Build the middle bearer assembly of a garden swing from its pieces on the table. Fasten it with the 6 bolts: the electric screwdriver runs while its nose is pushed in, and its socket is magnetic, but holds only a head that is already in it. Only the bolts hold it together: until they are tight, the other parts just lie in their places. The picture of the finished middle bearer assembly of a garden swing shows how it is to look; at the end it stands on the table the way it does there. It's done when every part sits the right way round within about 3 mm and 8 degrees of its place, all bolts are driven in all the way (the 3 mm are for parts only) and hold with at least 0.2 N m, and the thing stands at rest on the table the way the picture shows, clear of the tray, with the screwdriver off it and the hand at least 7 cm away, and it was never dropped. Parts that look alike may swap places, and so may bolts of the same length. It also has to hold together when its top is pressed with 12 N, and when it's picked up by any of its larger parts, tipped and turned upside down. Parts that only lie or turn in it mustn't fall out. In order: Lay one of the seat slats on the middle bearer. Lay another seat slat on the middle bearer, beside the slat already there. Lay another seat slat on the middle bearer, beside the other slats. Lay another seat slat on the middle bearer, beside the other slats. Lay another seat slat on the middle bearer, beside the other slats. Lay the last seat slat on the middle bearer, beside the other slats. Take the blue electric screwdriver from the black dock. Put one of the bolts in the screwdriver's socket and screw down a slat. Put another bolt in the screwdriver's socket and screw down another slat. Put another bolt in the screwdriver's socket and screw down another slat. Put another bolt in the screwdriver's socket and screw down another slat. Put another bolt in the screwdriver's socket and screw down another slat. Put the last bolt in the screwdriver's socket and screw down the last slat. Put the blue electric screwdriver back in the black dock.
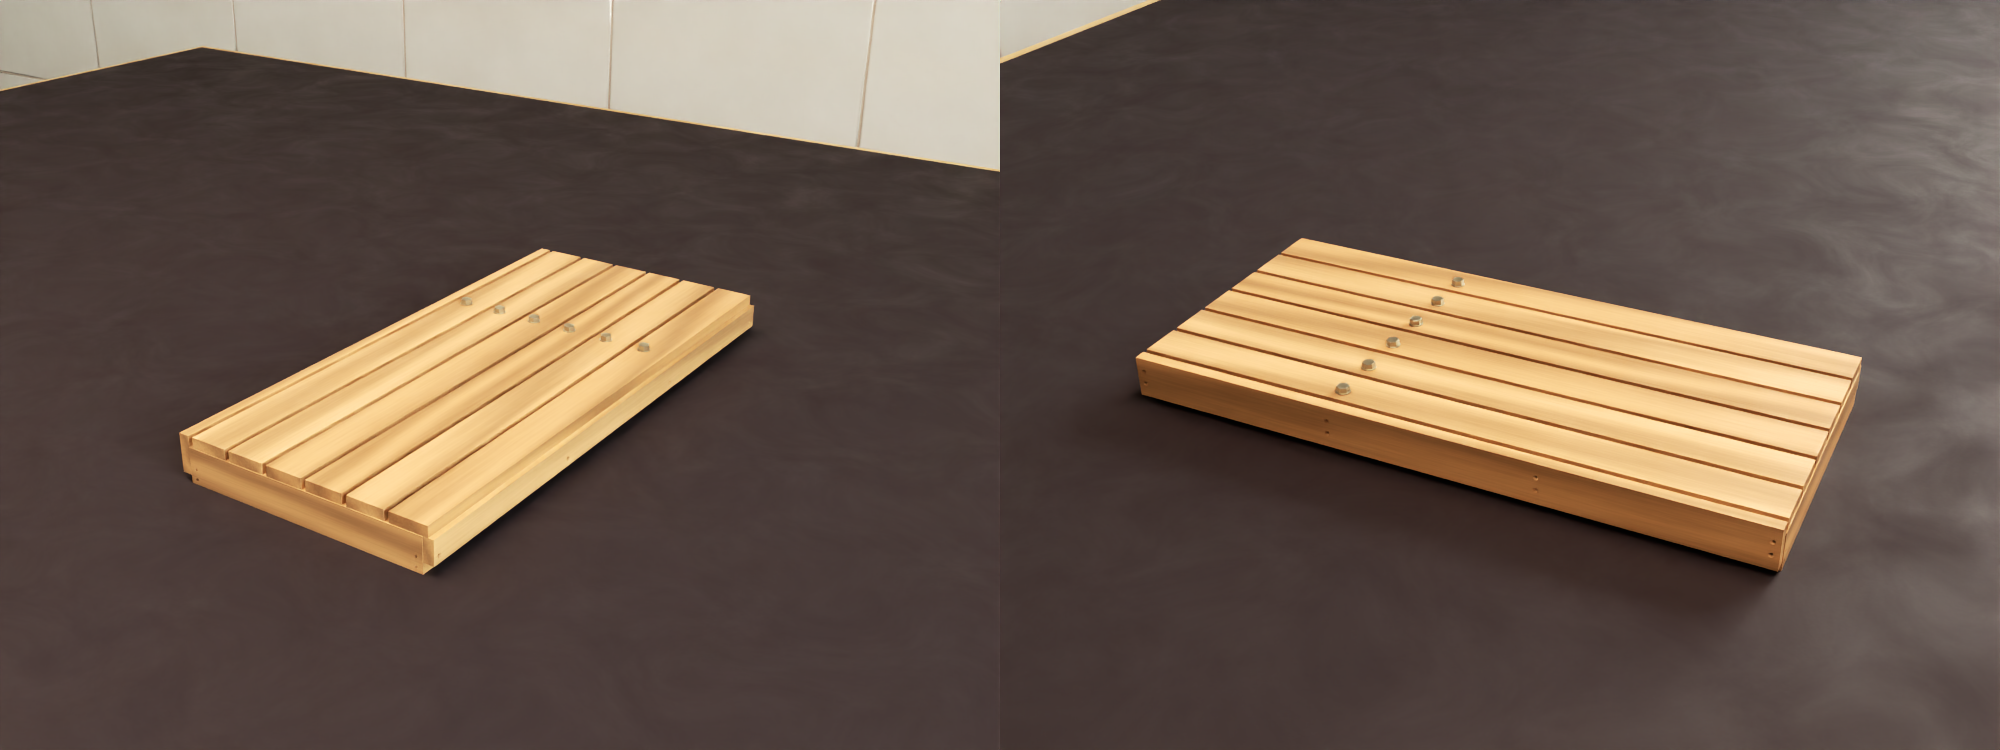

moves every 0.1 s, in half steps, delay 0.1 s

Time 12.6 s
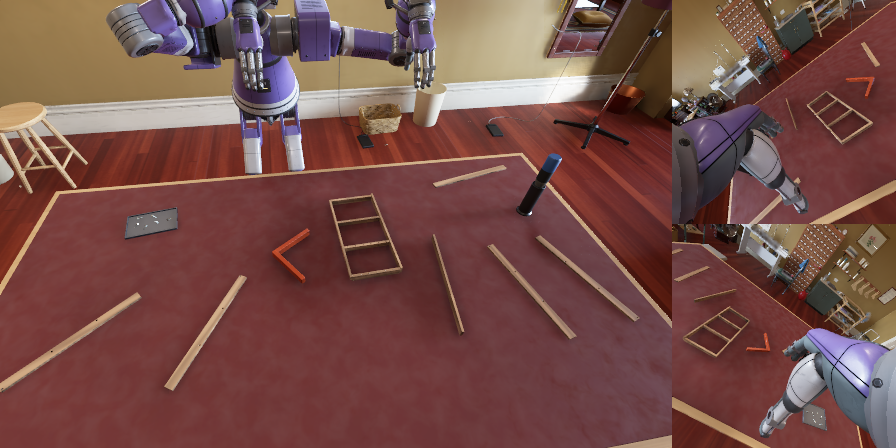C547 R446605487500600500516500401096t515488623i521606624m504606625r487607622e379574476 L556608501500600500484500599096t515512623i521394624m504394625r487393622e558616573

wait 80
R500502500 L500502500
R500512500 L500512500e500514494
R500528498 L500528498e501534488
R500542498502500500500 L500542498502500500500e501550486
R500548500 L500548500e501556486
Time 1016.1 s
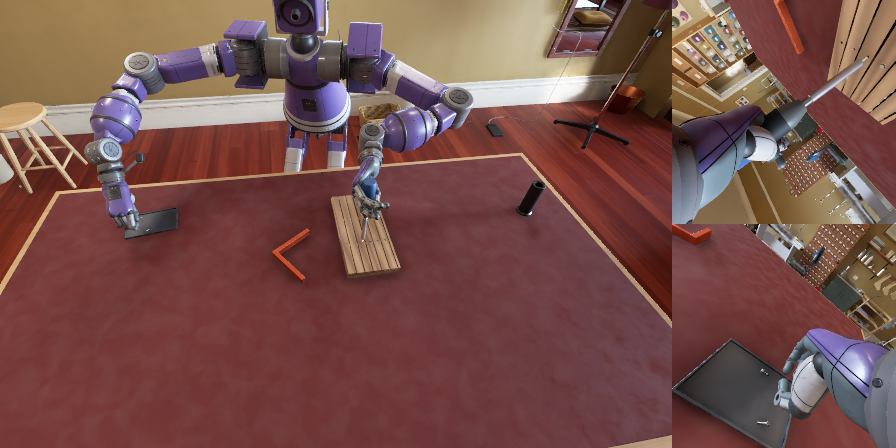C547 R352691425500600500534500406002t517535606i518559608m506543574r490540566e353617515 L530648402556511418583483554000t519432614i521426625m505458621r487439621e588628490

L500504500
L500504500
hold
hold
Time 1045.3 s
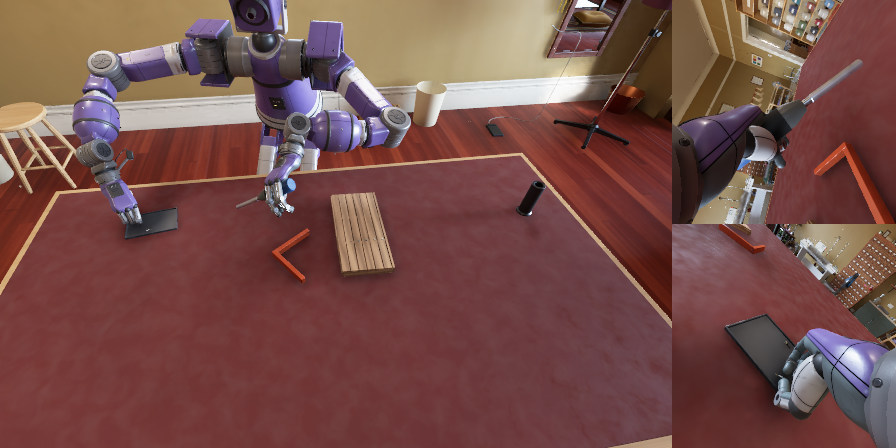C547 R346698436499600500560501420002t517535606i518559608m506543574r490540566e323618521 L469660413529578444562530573000t519433615i522427625m505458621r487439621e542638480

R500506502 Lt503479484
R500506500
Rt500500501i500499500
R502506500t500501501
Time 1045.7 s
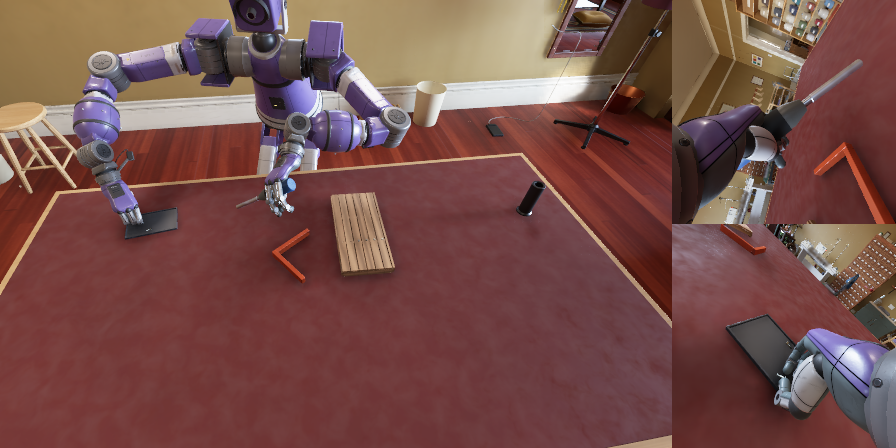C547 R346698436500600500561500421001t517535605i518559608m506543574r490540566e323619521 L469660413529578444562530573000t519432614i522426625m505458621r487439621e542638480

R506506496t501503500i501497499m500500498r500500498
R508506493t501505498i501495497m500500497r500500497
R506504494m500500497r500500497
R504502496i500497499m500500497r500500497
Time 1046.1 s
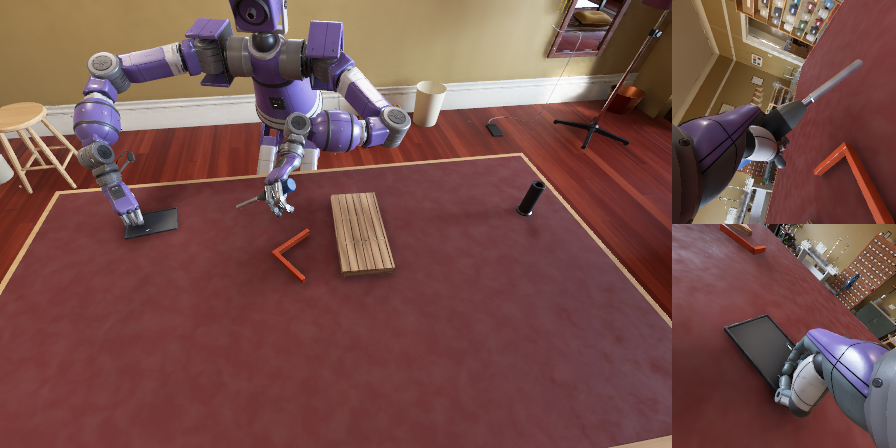C547 R347699435500600500561500421000t518539604i519556606m507543572r490540564e323619519 L469660413529578444562530573000t519432614i522426625m505458621r487439621e542638480

R502502498t500503499m500500497r500500497
Rm500500497r500500497
R500504500m500500497r500500497
Rt500502500i500499500m500500497r500501497
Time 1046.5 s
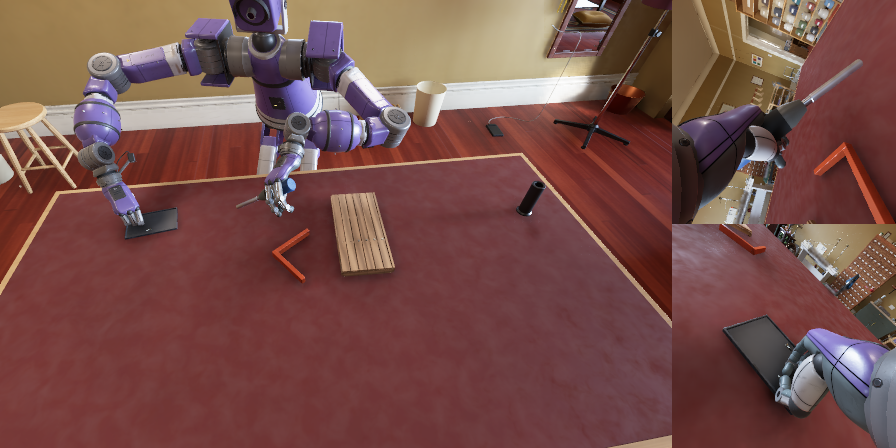C547 R348699435500600500561500421000t518539605i519555606m507544568r490540560e323619519 L469660413529577444562530573000t519432614i522426625m505458621r487439621e542638480

Rt500501500i500500501m500500497
Rm500501498r500501499e500556522
Rm500501501r500501501
Rt500504498i500498499m500500501
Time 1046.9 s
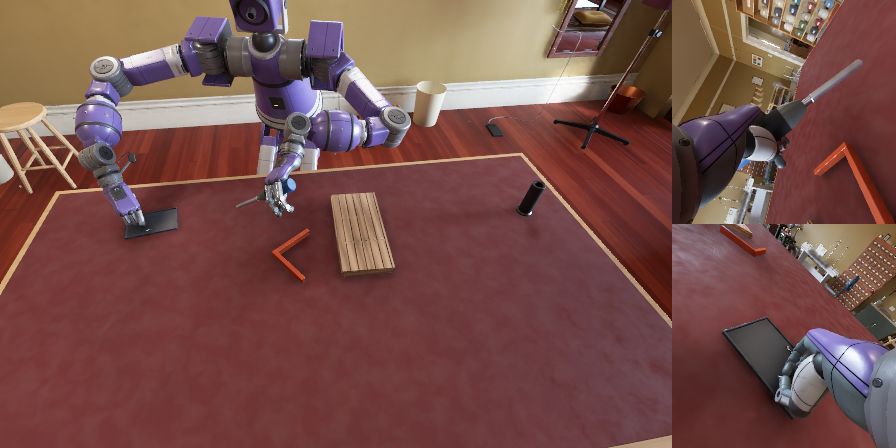C547 R349699435500600500562499421000t518538605i519555606m507544565r490542557e323622520 L469660413529578444562530573000t519432614i522426625m505458621r487439621e542638480

Ri501496499m500500499r500501500
Rt501504498r500501498
Rm500501498
Rt501505498
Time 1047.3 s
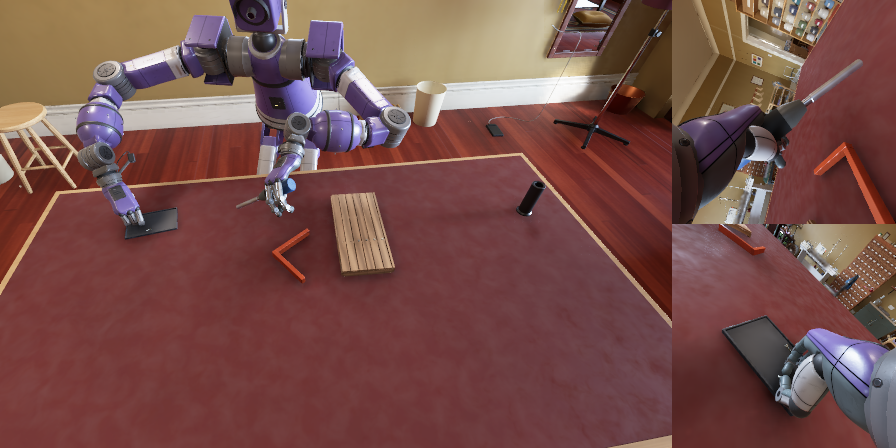C547 R348699435500600500561500421000t518539605i520555606m507544564r490543557e323626522 L469660413529578444562530573000t519432614i522426625m505458621r487439621e542638480

hold
R500504502m500500499
R500502502
R500498502r500500499
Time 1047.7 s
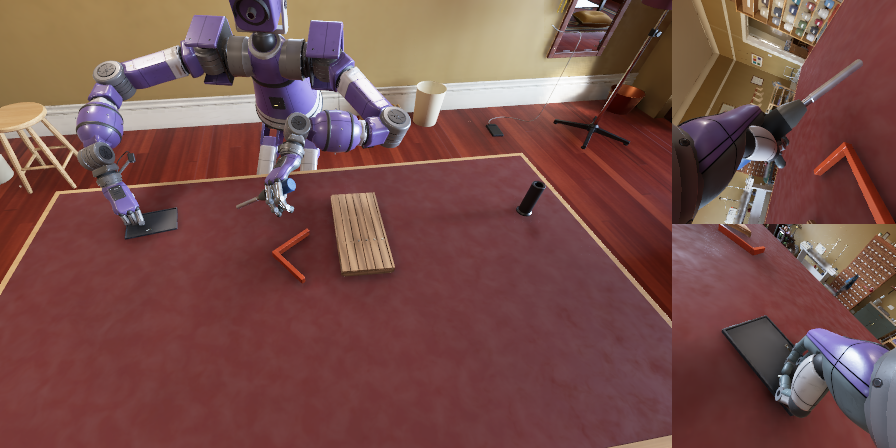C547 R348699435500600500561500421000t518540605i520556607m507545563r490543556e323626522 L469660413529578444562530573000t519432614i522426625m505458621r487439621e542638480

R500494502i500495498
hold
Rt500504499
hold
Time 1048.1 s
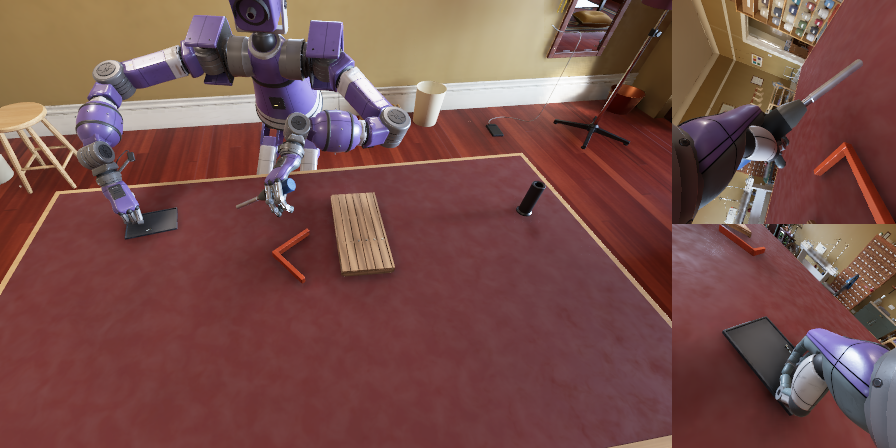C547 R348698435500600500561500421000t518541605i519554606m507545563r490543556e323626522 L469660413529578444562530573000t519432614i522426625m505458621r487439621e542638480

Ri501496498
Ri501495498
R500500500500496500500
R502498500500488500500t501505498
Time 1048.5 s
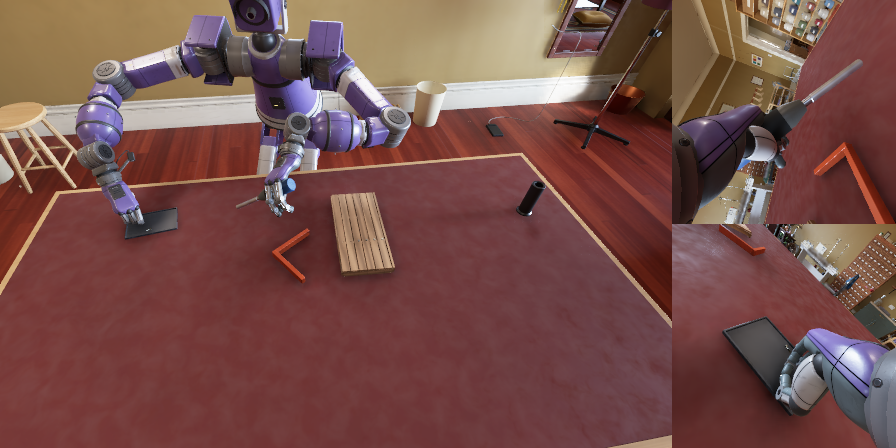C547 R348698435500600500561500421000t518541605i519554607m507545563r490543556e323626522 L469660413529578444562530573000t519432614i522426625m505458621r487439621e542638480

R504498500500478500500
R504498500500470500500
R504498500500466500500i501495497
R504498500500466500500
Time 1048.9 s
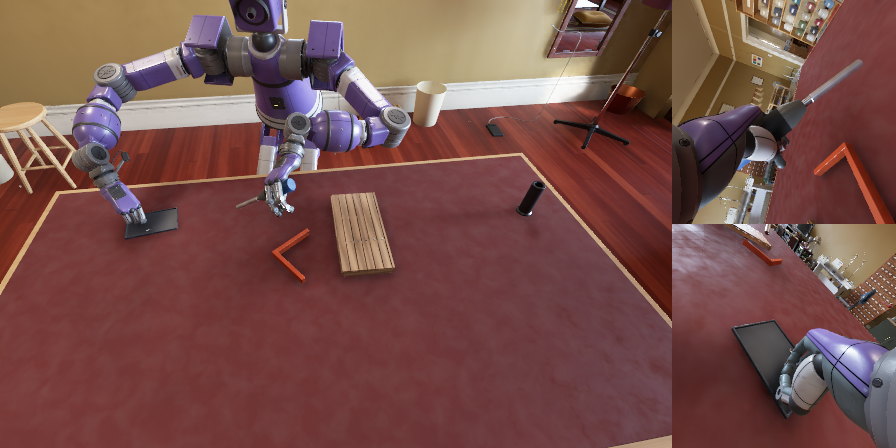C547 R349697435500600500575500434000t518541606i519554608m507545563r490543556e324627520 L469660413529578444562530573000t519432614i522426625m505458621r487439621e542638480

R504498500500468500500
R504498502500466500500
R502498502500464502500
R502498500502466502500
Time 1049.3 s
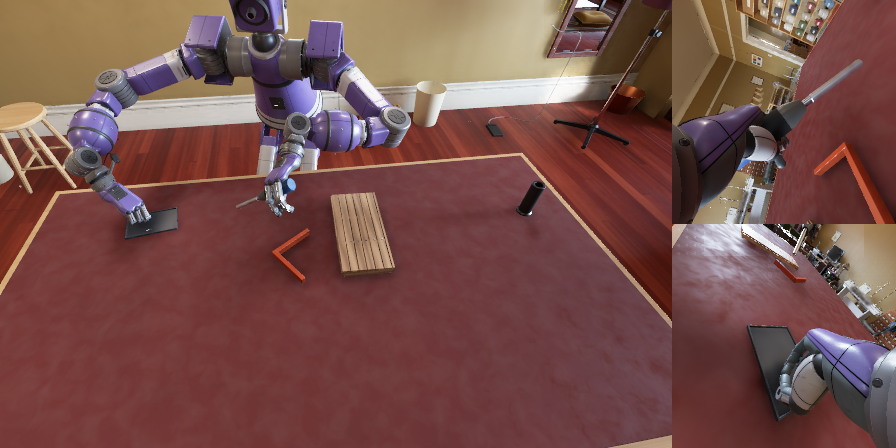C547 R349697435500600499590500456000t518541606i519554608m507545563r490543556e327629515 L469660413529578444562530573000t519432614i522426625m505458621r487439621e542638480

R504498500502466500500
R504500500500466500500
R502500500500468500500e516498469
R502502500500476500500
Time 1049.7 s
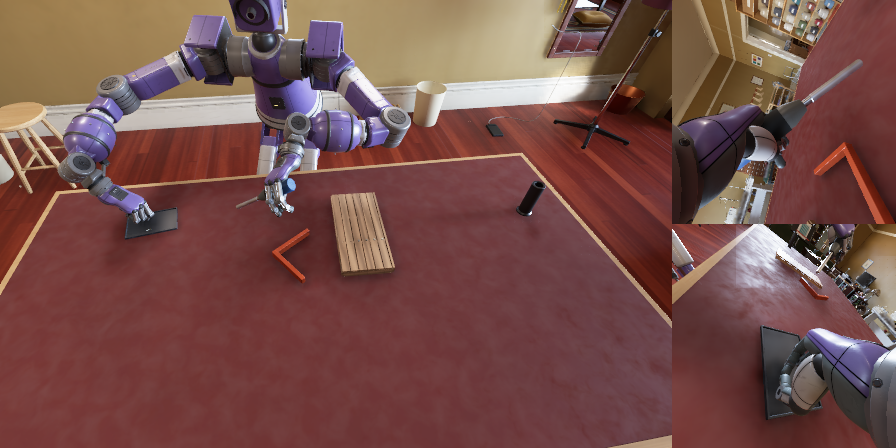C547 R350697435500600499598500481000t518541606i519554608m507545563r490543556e330631508 L469660413529578444562530573000t519432614i522426625m505458621r487439621e542638480

R502506500500486502500
R500510500500494502500
R500510502t500504497
R500506500
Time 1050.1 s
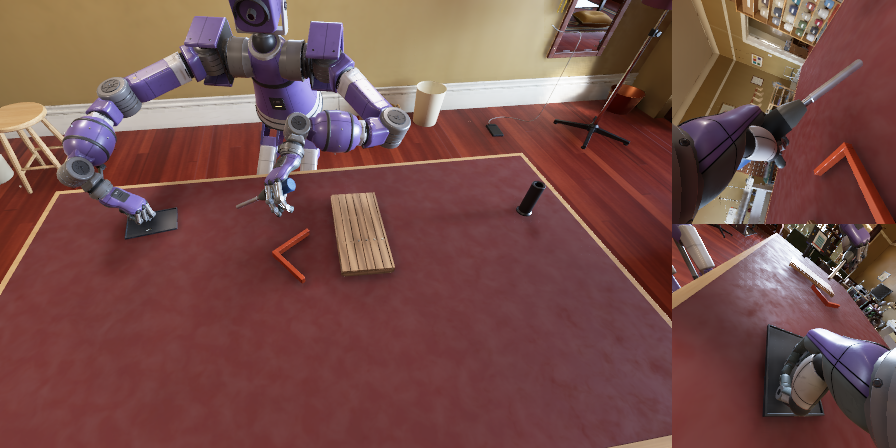C547 R350698435499600499600501490000t518541606i519554607m507545563r490543556e332631504 L469660413529578444562530573000t519432614i522426625m505458621r487439621e542639479

hold
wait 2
Rt500504498
Rt500502499i500498499
Rt500499500i500501500
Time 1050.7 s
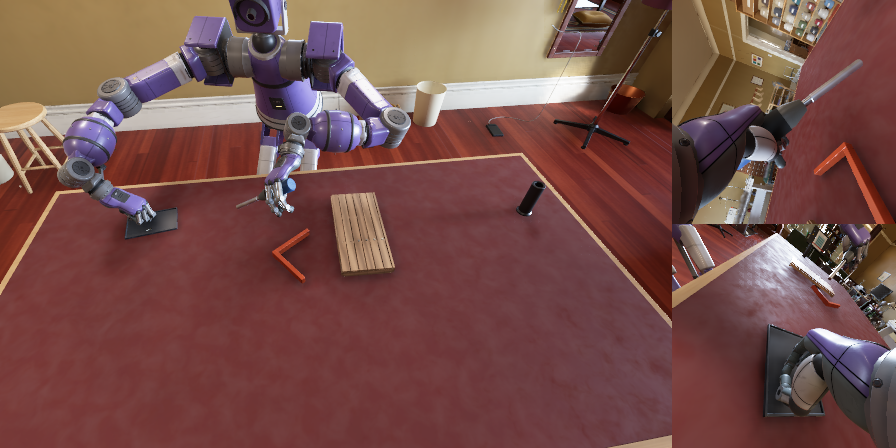C547 R350699435499600499600501490000t518541605i519554607m507545563r490543556e332631504 L469660413529578444562530573000t519432614i522426625m505458621r487439621e542639479

hold
Rt500498500i500502500
Rt500497500i500503500
Rt500496500i499505501
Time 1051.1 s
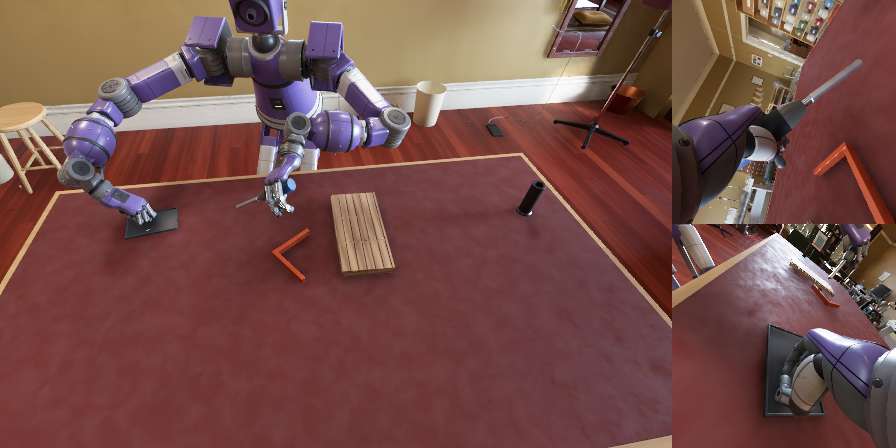C547 R350699435499600499600501490000t518539605i519554606m507545563r490543556e333631504 L469660413529578444562530573000t519432614i522426625m505458621r487439621e542639479

Rt500498500
Rt500499500i499504502 Lt503480485m500506496
Ri500504502
Lm500506497
Lm500505498
hold
hold
Ri499502502
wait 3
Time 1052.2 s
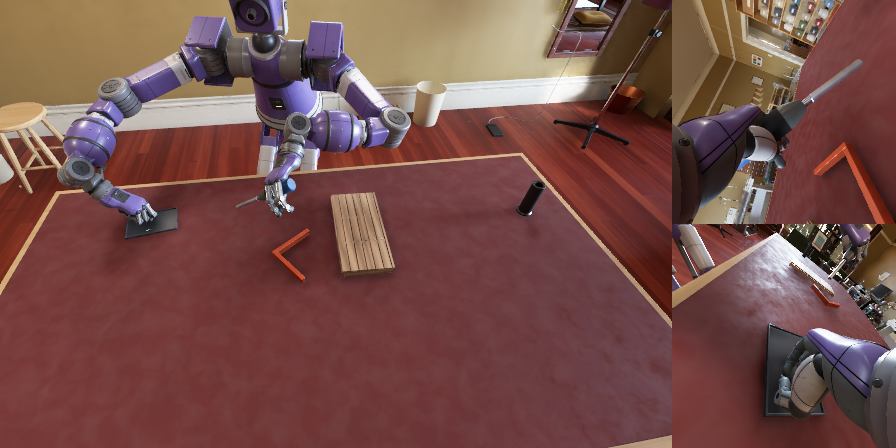C547 R350699435499600499600501490000t518536605i519558607m507545563r490543556e332631504 L469660413529578444562530573000t519432614i522426625m505458621r487439621e542639479

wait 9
Ri500502502
hold
hold
hold
hold
hold
hold
Ri499501502
hold
hold
hold
hold
Ri500502501
Lm500506496
hold
Lm500506497
Lm500505498
hold
hold
hold
hold
hold
Ri500502501
hold
hold
hold
R500496502i499502501 L498498496502504502500
R500484502500504500500 L493500488504512502500
R500476500500514500500m500500501r500500501 L488500479506520502500
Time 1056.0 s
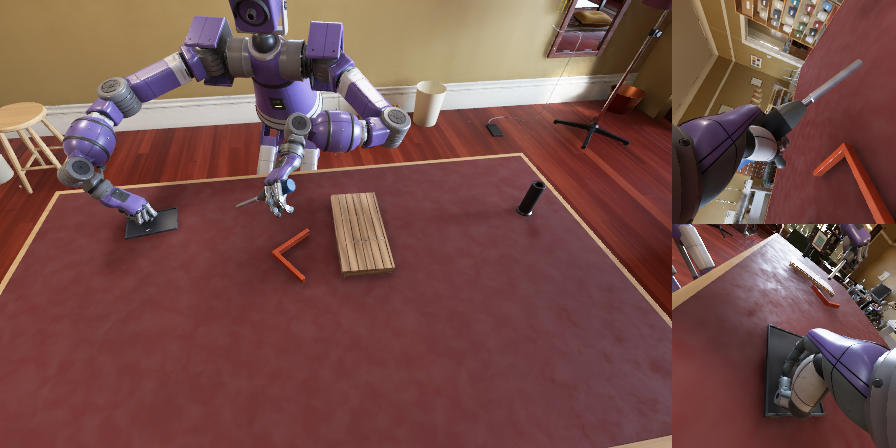C547 R350698435499600500599501490001t518536605i519560608m507545563r490543556e332631504 L468660412527578444564529571000t519432614i522426625m505458621r487439621e542639480

R500484502500526500500t500499501i500499500m500499505r500498505 L486502473508528501500
R500492502500534500500m500499506r500499505 L484504469508532503500
R502498502500536498500t500499501m500500506r500499505 L482504471508532503500
R502498504500538498500t500499500m500500506r500499505 L482502471506532504500
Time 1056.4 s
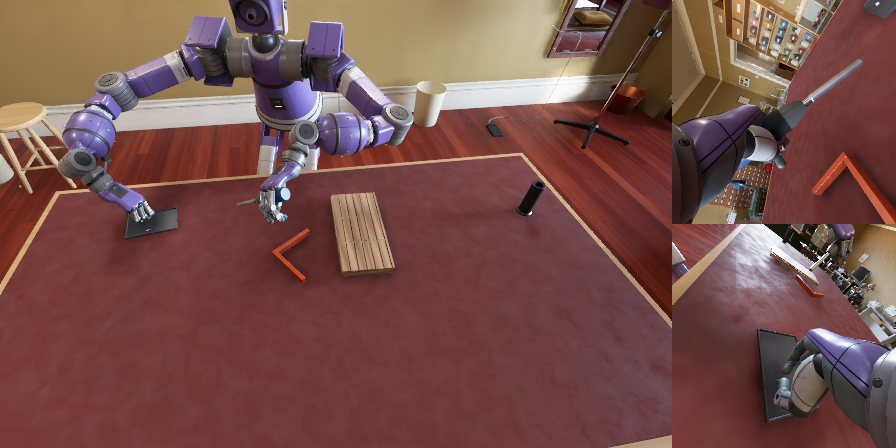C547 R351695435499600500595501470001t518535606i518559608m507544568r490542560e329629510 L464662406515581444577526558000t519432614i522426625m505458621r487439621e543636480

R502498504500538500500t500499500m499500505r500499505 L482500471504532504500e499476492
R502498504500538500500 L484500473502532504500
R502498504498538500500 L486500475502526504500
R502500506498536500500m500500501 L491500483502518504500
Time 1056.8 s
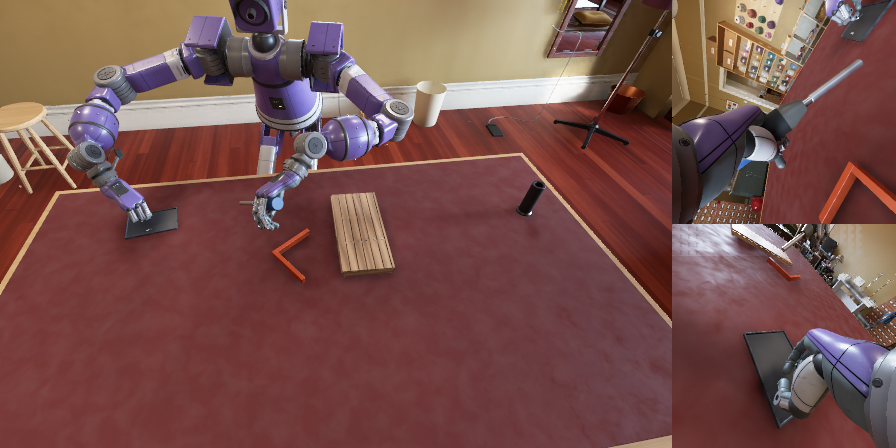C547 R351694436499600500582501443002t518534606i518559608m506544573r490541566e325627517 L460662400501583444588525540000t519432614i522426625m505458621r487439621e543632478

R502498506500536498500
R502498504500538498500 L500498500
R502498502500538500500e491484519
R502498502500536500500
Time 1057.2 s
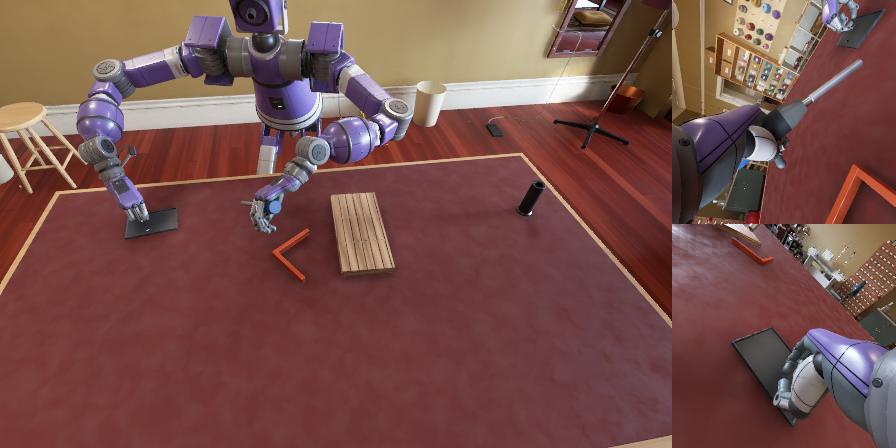C547 R352694437499600500563500422002t518534606i518559608m506544574r490541566e323625523 L459662398497583445590526535000t519432614i522426625m505458621r487439621e542630477

R502496504500536500500 L500498500
R502498504500538500500
R502498504500538498500
R502496504500538498500
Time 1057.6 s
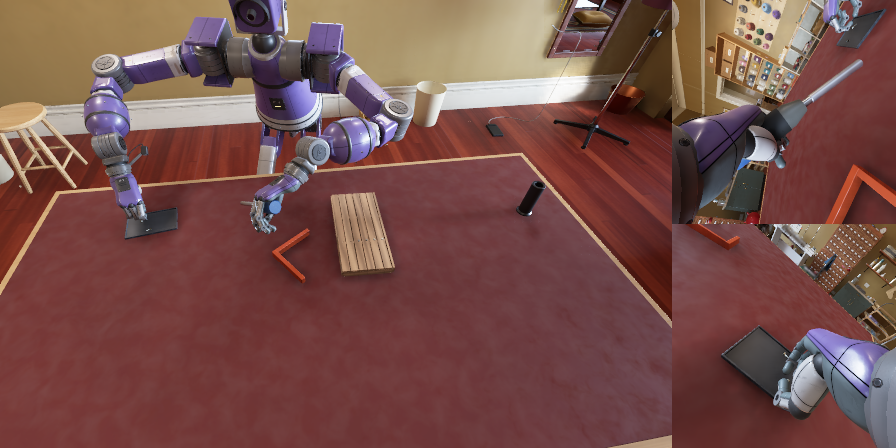C547 R352694438500600500539501408002t518534606i518559608m506544574r490541566e321623527 L459662398497583445590526535000t519432614i522426625m505458621r487439621e542631477

R502498504500538500500
R502498502500538500500
R502498502500538500500
R502498502500538500500
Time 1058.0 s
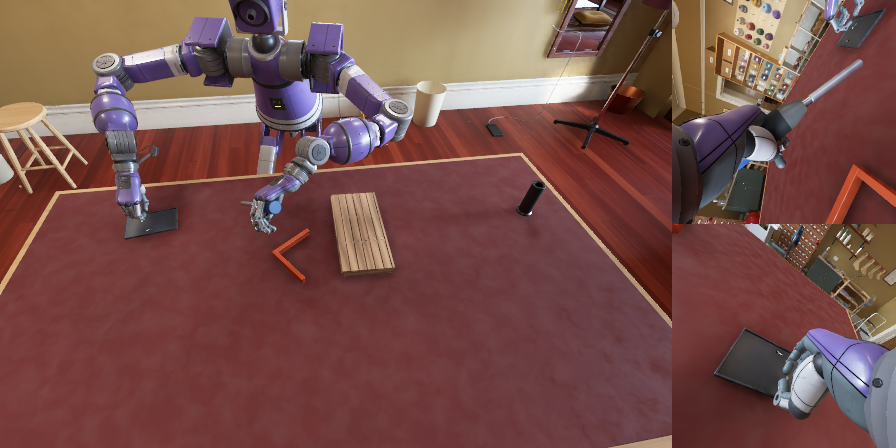C547 R352693438500600500511500401002t518534606i518559608m506544574r490541566e321623528 L459662398497583445590526535000t519432614i522426625m505458621r487439621e542631477

R500498502500536500500
R500498504500538500500
R502498504500538500500
R502498504500538500500
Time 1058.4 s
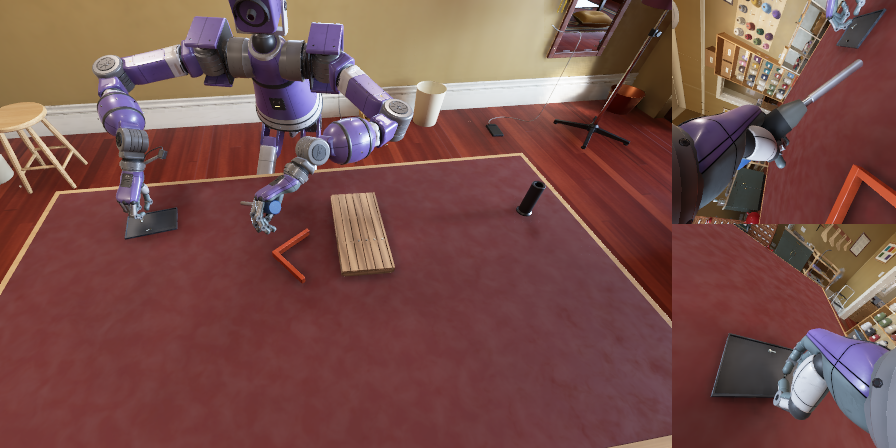C547 R353693439500600500482500402002t518534606i518559608m506544574r490541566e321624527 L459662398497583445590526535000t519432614i522426625m505458621r487439621e542631477

R500500502500538500500e507502481 Lm500506496
R502500504500536500500
R502500504500536500500 Lm500506497
R502500504500538502500 Lm500505498
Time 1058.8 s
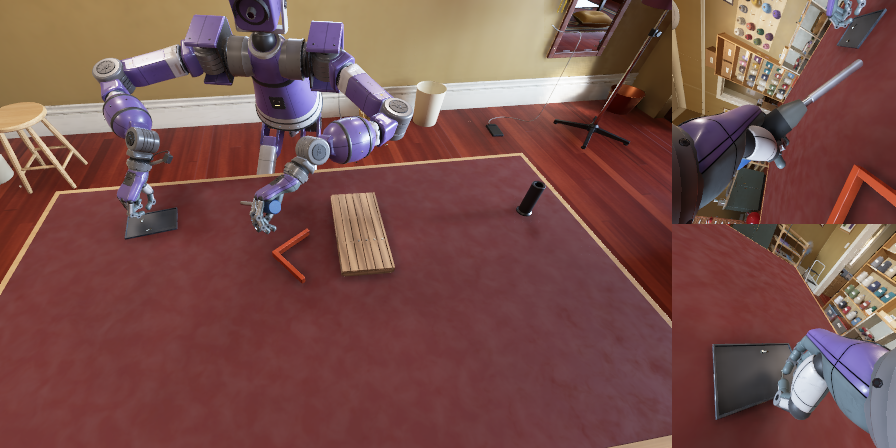C547 R353692440501600500455500411002t518534606i518559608m506544574r490541566e322625524 L459662398497583445590526535000t519432614i522426625m505459620r487439621e542630477

R502498504500538502500
R504498504500536500500
R502498504502536500500
R502498504502536500500
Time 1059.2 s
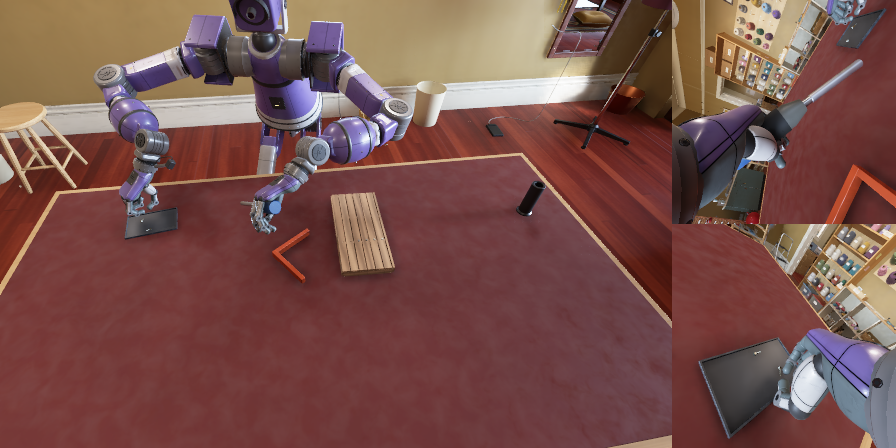C547 R354692440501600499432500427002t518534606i518559608m506544574r490541566e325627519 L459662398497583445590526535000t519432614i522426625m505458621r487439621e542630477

R502498504500536500500e514504469
R502500504500538500500
R502500504500538500500
R502498504502536500500
